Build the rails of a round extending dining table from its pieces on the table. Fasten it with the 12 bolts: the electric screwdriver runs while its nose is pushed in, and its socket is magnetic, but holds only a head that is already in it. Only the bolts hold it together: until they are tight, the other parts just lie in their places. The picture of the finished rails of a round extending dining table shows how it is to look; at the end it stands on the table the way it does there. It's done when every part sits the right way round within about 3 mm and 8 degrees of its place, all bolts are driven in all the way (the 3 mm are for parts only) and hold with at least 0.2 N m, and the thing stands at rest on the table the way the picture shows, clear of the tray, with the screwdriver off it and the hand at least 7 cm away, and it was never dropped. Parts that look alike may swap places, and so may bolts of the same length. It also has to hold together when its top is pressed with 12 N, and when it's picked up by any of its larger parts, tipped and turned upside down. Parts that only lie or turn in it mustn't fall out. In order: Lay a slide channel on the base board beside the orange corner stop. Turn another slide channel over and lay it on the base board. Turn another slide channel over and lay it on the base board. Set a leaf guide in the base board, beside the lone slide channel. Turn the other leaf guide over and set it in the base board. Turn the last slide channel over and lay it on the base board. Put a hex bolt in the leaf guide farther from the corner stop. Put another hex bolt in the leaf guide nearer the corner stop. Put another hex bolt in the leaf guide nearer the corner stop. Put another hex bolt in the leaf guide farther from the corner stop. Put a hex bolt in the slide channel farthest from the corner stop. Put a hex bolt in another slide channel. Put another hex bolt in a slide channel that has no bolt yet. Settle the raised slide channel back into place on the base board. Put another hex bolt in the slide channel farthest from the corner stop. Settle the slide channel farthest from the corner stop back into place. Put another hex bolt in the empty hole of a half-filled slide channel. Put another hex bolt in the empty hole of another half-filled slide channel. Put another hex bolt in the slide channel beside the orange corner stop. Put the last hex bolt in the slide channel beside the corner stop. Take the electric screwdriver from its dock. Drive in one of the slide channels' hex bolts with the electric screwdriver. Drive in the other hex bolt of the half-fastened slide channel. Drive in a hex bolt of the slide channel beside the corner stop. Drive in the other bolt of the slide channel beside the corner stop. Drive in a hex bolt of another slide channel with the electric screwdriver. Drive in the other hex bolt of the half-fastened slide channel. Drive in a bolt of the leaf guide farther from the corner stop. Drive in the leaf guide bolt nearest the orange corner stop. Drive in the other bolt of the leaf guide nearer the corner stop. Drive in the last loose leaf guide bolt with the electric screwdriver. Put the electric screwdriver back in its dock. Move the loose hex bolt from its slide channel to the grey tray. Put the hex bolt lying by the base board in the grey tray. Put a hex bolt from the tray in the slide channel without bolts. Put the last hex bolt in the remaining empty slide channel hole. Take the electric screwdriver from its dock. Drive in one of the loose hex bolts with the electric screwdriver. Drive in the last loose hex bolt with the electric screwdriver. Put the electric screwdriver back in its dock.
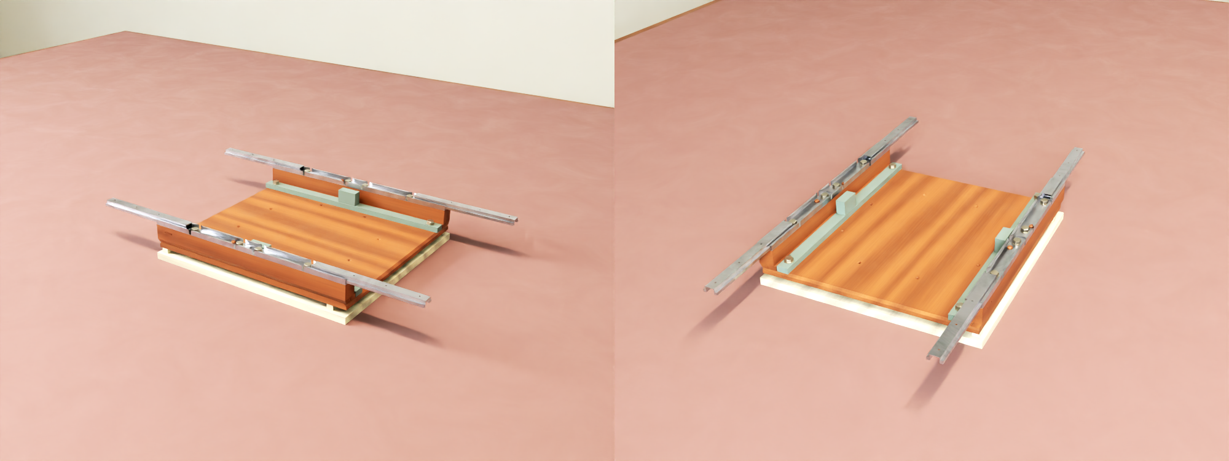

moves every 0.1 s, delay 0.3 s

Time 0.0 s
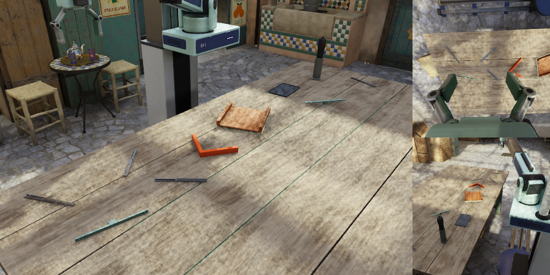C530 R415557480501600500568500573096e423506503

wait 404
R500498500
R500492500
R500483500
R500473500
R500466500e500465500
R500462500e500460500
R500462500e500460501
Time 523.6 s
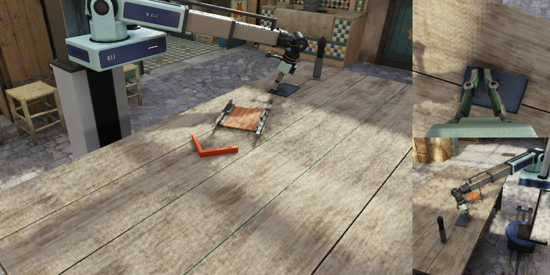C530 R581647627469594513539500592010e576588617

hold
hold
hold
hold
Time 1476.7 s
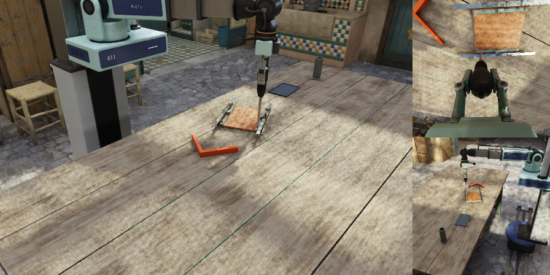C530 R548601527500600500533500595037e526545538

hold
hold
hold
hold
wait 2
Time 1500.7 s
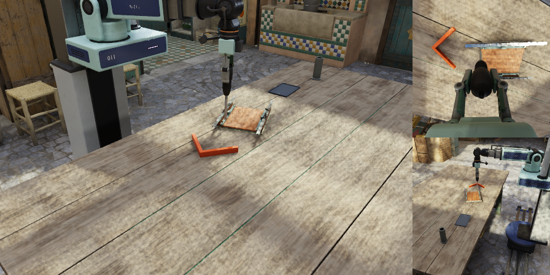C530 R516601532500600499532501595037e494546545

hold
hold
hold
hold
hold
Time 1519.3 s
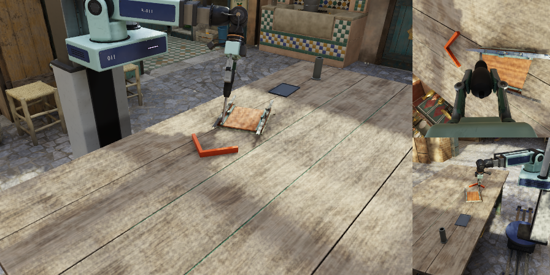C530 R521611553485589458529545584037e506558581

R507486524517500494500
R511490531519500494500
R511492533519500493500
R511493531519500494500
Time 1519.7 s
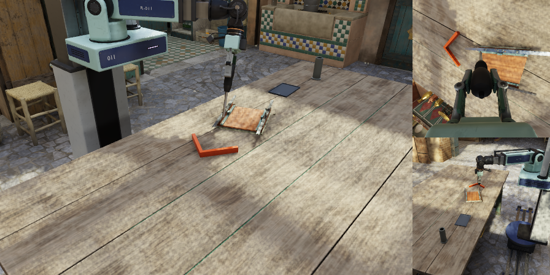C530 R522605555488594467530535588037e504551578

R509494528516500494500
R508495523514500495500
R507496517511500496500
R505497512508500497500
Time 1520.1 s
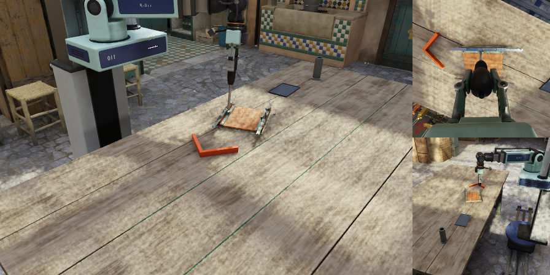C530 R525602565495599488532513594037e504547577

R503498507505500499500
hold
R500499502501500500500
hold
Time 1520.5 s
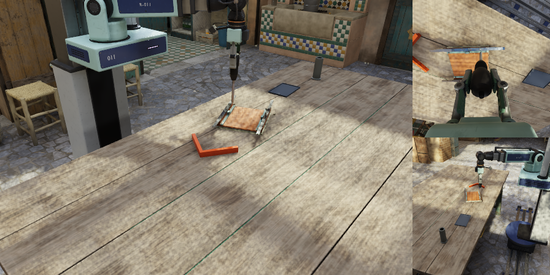C530 R527601570499600499533501595037e504546576

hold
hold
hold
hold
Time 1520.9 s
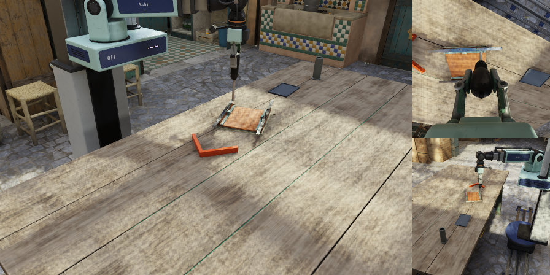C530 R528601571500600501533499595037e504545576

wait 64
R501500503
R503500507
R505503510
R504506508
R502509505
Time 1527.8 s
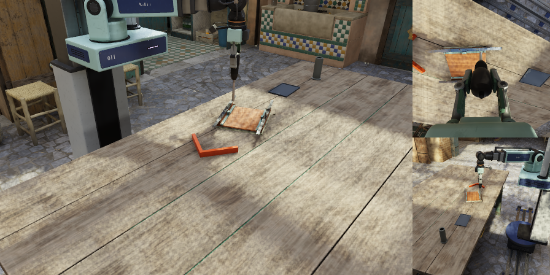C530 R528601572500600501533499595037e504545576

R501509502
R500507501
R500504500
hold
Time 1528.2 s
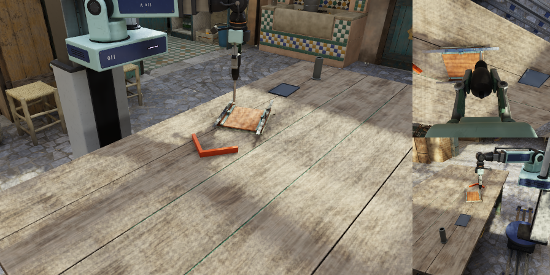C530 R529603574500600501533499595037e505547578

hold
hold
hold
hold
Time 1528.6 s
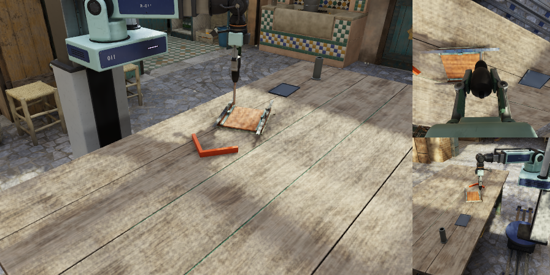C530 R529605574500600501533499595037e505549579

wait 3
R500500500
hold
R500501500
R500501500
R500501500
R500501500
hold
hold
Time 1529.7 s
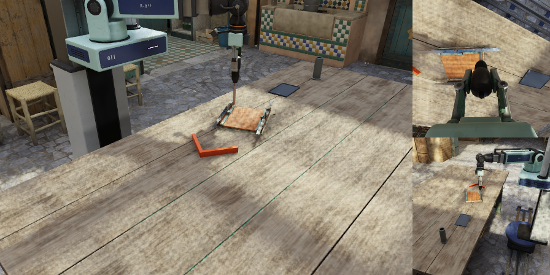C530 R529606574500600501533499595037e505549578

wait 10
R500501501
R500502501
R500503501
R500504500
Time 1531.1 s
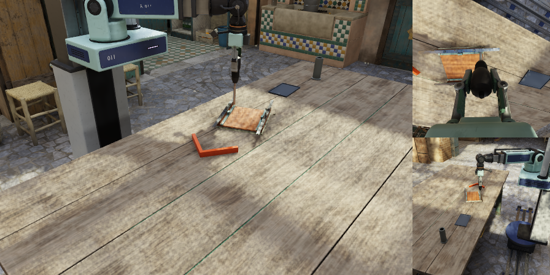C530 R529606574500600501533499595037e505549578

hold
R500503500
hold
R500503501
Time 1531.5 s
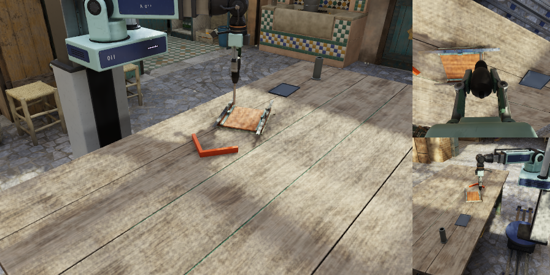C530 R529606574500600501533499595037e505550579

R500503500
R500504500
hold
hold
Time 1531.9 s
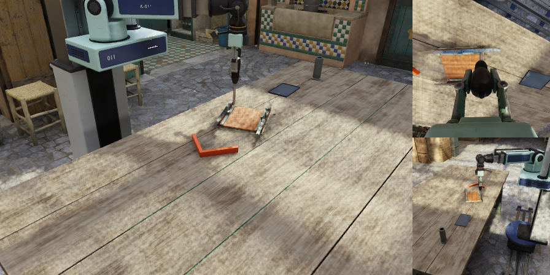C530 R529606574500600501533499595037e505550579

R500503500
hold
hold
R500504500
